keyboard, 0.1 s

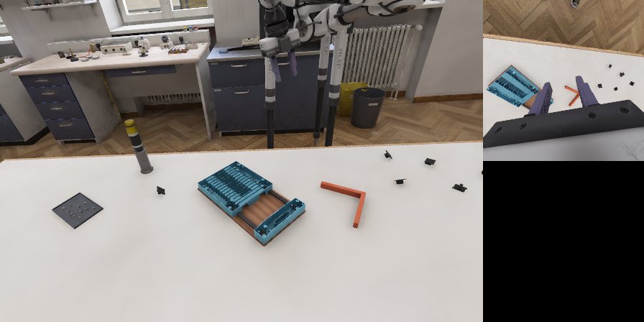R 121 268 831, 20 98 -5, 93 -18 31, 46. Base. Camera 573, -5 58 81, 100 8 0

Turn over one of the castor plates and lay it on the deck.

> d14 f10 s15 k1 q3 l2
